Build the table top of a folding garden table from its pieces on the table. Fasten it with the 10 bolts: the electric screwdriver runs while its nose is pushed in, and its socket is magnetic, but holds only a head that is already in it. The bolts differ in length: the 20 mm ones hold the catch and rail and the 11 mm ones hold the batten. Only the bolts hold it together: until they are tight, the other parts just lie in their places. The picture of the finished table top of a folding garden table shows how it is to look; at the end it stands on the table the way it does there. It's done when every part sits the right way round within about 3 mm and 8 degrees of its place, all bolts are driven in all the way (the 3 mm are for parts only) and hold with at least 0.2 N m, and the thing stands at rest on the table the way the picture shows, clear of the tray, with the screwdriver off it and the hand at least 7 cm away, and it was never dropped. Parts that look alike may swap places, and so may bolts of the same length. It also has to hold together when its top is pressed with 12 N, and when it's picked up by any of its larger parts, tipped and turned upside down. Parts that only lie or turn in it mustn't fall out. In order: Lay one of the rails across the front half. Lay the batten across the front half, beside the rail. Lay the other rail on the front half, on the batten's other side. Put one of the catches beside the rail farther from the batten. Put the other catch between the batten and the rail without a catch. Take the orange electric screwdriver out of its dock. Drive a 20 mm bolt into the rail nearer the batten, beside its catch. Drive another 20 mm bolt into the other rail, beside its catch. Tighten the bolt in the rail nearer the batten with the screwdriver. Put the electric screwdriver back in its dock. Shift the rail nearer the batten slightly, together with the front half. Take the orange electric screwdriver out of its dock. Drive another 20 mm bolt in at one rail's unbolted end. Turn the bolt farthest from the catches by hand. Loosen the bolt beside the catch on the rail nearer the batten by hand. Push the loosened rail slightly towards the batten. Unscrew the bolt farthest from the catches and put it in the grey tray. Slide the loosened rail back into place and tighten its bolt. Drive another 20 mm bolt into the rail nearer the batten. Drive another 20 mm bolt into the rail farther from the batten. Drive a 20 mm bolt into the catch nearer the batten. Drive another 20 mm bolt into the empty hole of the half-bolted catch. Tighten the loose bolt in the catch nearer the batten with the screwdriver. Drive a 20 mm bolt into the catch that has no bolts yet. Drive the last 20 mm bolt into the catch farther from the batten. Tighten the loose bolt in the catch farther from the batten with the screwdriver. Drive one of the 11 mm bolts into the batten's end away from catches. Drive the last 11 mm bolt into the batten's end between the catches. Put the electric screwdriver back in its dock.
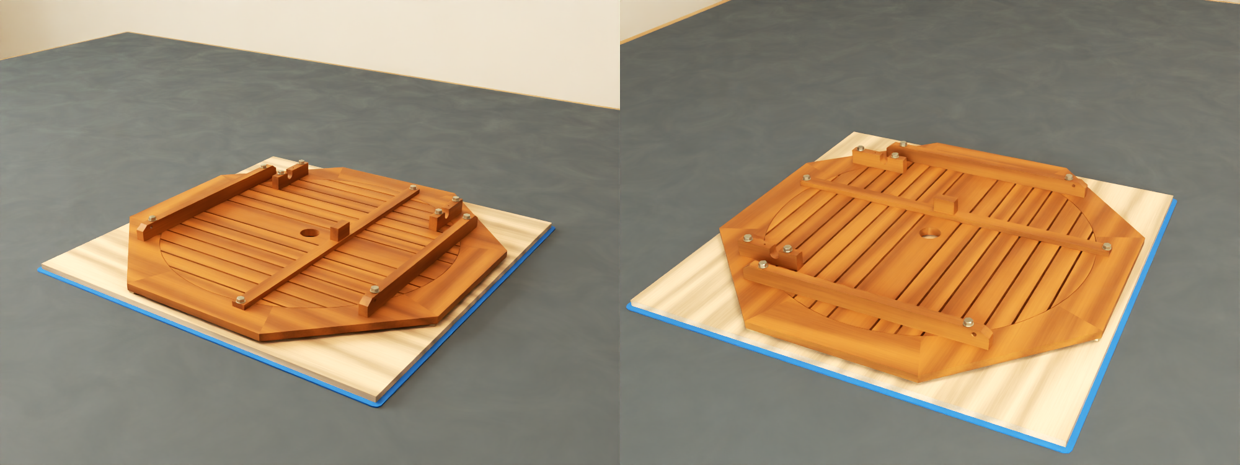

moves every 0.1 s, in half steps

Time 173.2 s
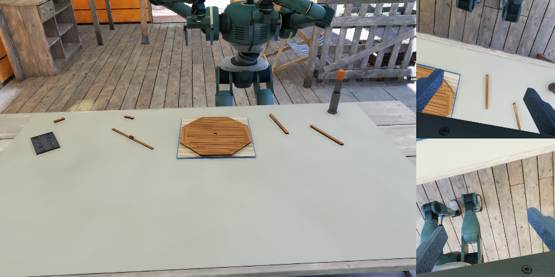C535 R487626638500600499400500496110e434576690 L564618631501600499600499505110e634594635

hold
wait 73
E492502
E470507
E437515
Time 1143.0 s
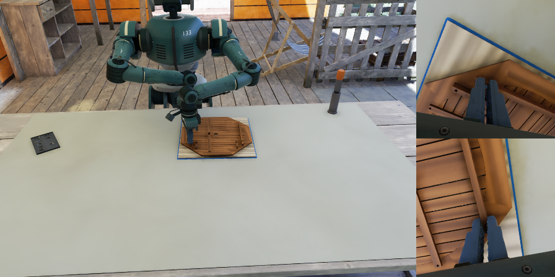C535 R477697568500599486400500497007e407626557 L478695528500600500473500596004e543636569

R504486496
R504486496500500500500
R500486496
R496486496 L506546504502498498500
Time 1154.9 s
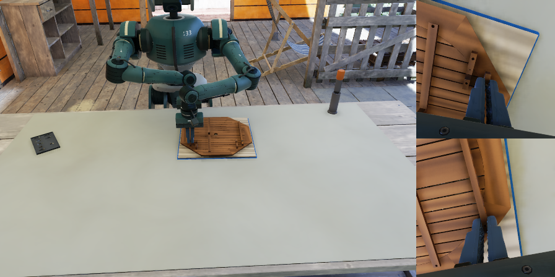C535 R476697568501599486400500496007e406626557 L480695528498600500401498489004e543641570

L504520506504464498500
L502520506504464498500
L502520506502466500500
L502520506502478500500
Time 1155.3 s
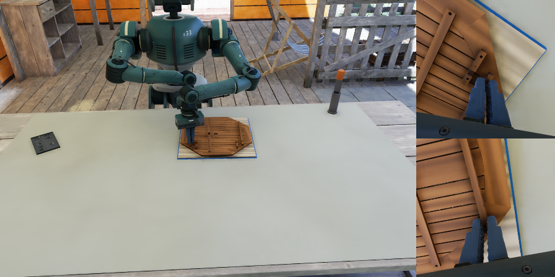C535 R476697568501599486400500496007e406626557 L481695529498600499406498465004e543642570

L502522506504490500500
hold
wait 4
L502520506
L502520506504496498500
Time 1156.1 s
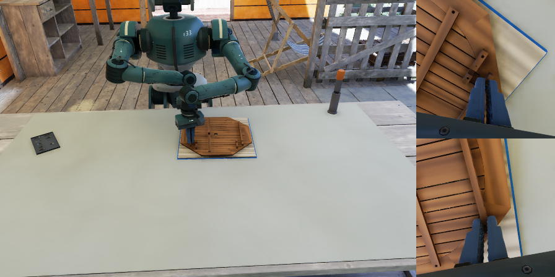C535 R476698568501599486400500496007e406626557 L481695529498600500407498463004e543642570

L502520506504484498500
L502520506504472500500
L502520506504466500500
L502520506504464500500
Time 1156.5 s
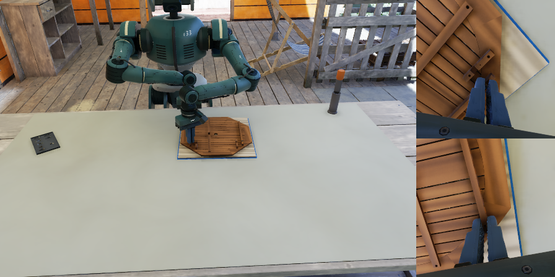C535 R476697568501599486400500496007e406626557 L481695529498600500417498444004e543643570

L502520506502464500500
L502520506502464500500
L502520506504464500500
L502520506504466500500
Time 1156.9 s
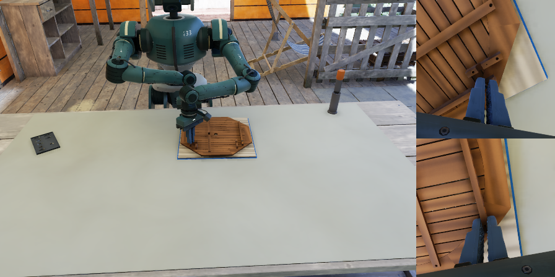C535 R476697568501599486400500496007e406626557 L481695529498600499434498424004e543644571

L502520506504466498500
L502520506504464500500
L500520504504464500500
L500520504504466500500
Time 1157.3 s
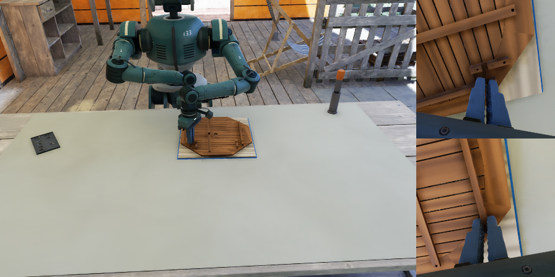C535 R476697568501599486400500496007e406626557 L481695530498600499456499410004e542645571

L500520504502466500500
L500520504502464500500
L500518504502464500500
L500518504502470500500
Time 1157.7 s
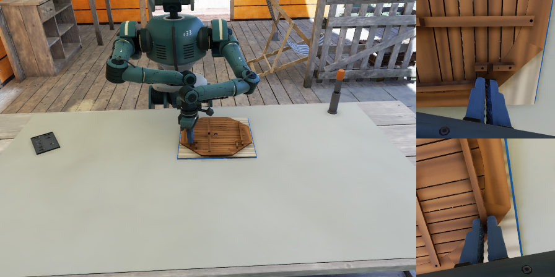C535 R476698568501599486400500496007e406626557 L481695530499600499480498402004e542646571

L500520504502482500500
hold
hold
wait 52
R500498498
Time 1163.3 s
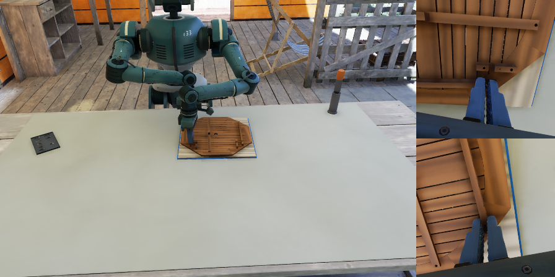C535 R476697568501599486400500496007e406626557 L481695530499600498486498401004e542647572

R500494496
R500494496
hold
L500518504
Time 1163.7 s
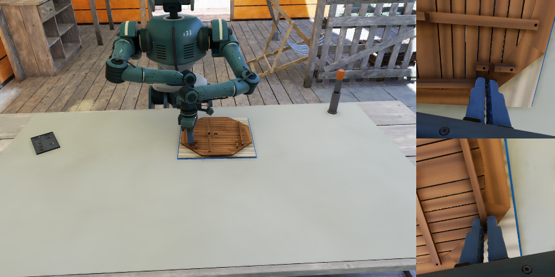C535 R476697568501599487400500496007e406626557 L481695530499600498486498401004e542647572

hold
hold
hold
hold
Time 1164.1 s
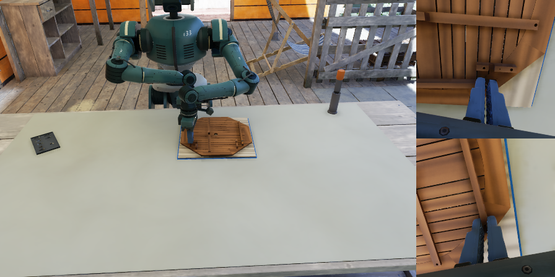C535 R476697568501599487400500496007e406626557 L481695530499600498486498401004e542647572

hold
hold
hold
hold
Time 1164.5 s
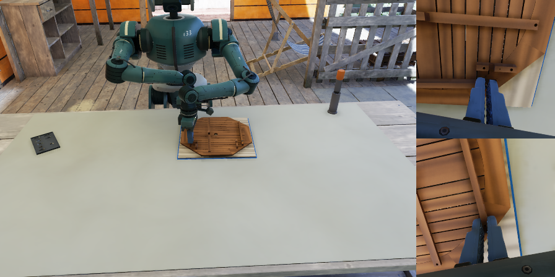C535 R476697568501599487400500496007e406625557 L481695530499600498486498401004e542647572

hold
hold
hold
hold
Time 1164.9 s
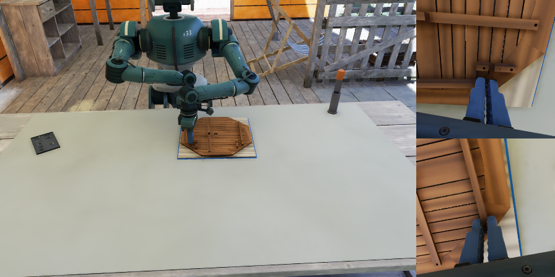C535 R476697568501599487400500496007e406625557 L481695530499600498486498401004e542647572

hold
R506498496498506500500
R512498497498510500500
hold
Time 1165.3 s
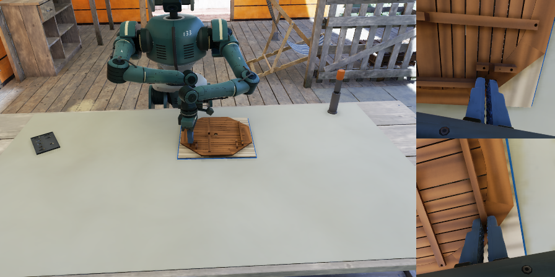C535 R478697568500599487400500500007e407626557 L481695530499600498486498401004e542647572

R504498498
hold
hold
hold
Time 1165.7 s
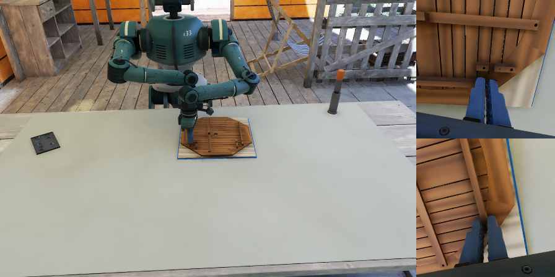C535 R478697568500599487400500500007e408626557 L481695530499600499486498401004e542647572

hold
hold
hold
hold
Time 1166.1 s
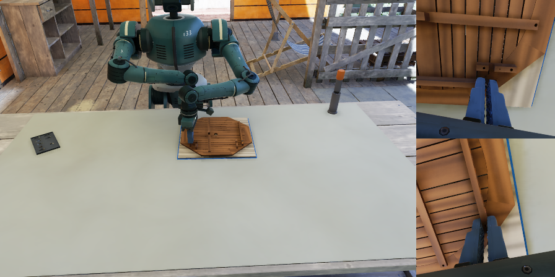C535 R478697568500599487400500500007e408626557 L481695530499600499486498401004e542647572

hold
hold
hold
hold
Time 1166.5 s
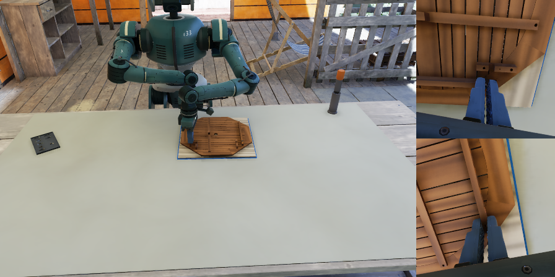C535 R478697568500599487400500500007e408626557 L481695530499600499486498401004e542647572

hold
hold
hold
hold
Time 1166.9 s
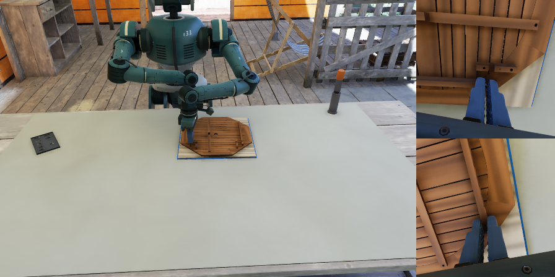C535 R478697568500599487400500500007e408626557 L481695530499600499486498401004e542647572

hold
hold
R498504498
R498510498
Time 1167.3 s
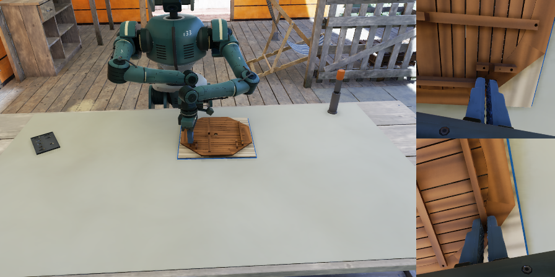C535 R478697568501599486400501500007e408626557 L481695530499600498486498401004e542647572

hold
hold
L500520504
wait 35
L500518504504508500500
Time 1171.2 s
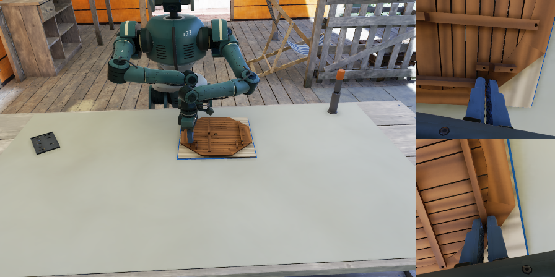C535 R478698568501599486400501500007e408626557 L481695530499600498485498401004e542647572

L500516504504528500500
L500514504502546500500
L500512504502554500500
L500510504502556500500
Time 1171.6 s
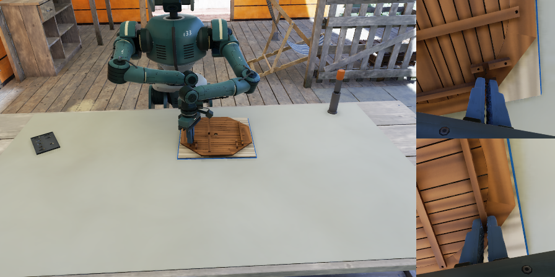C535 R478698568501599486400501500007e408626557 L481695530498600499453498412004e542645571

L500512504502558500500
L500512504502558500500
L502510504504556498500
L502512506504556498500
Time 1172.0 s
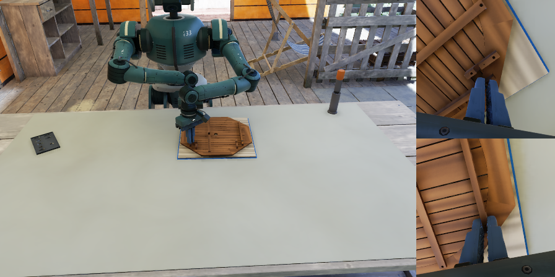C535 R478698568501599486400501500007e408626557 L481695529499600500421499439004e543643571

L502512506502556500500
L502512506502556500500
L502512506504556498500
L502512506504558498500
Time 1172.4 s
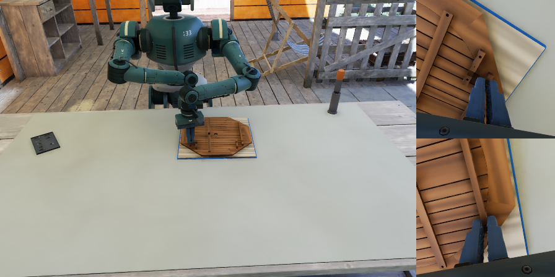C535 R478698568501599486400501500007e408626557 L480695528498600500403499476004e543642570

L502512506502558498500
L502512506502556498500
L504512506504556498500
L504512506504556498500
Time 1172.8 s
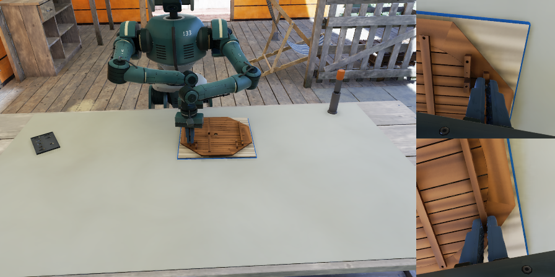C535 R478698568501599486400501500007e408626557 L480695528499600500402499518004e543640570

L504512506504556498500
L504512506504556498500
L504512506502556498500
L504512506502556498500
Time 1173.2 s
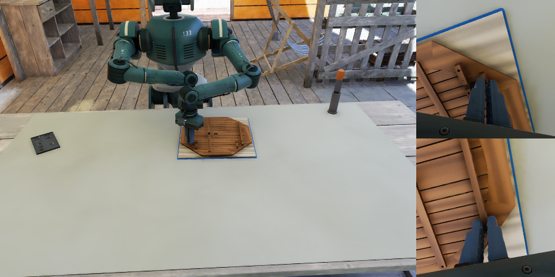C535 R478698568501599486400501500007e408626557 L479695528499600500417499556004e543639569

L506512506504556498500
L506512506504556498500
L506512506502556498500
L506512504502558498500
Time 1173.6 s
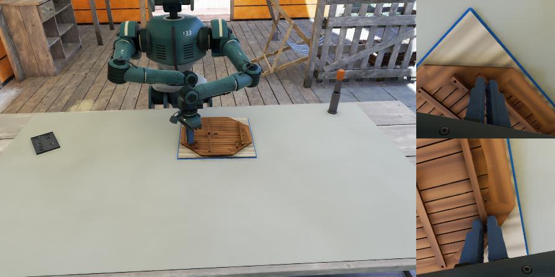C535 R478698568501599486400501500007e408626557 L479695528499600500447500585004e544637569

L506512504504556496500
L506512504502548496500
L506512504502528498500
L506512504502510498500
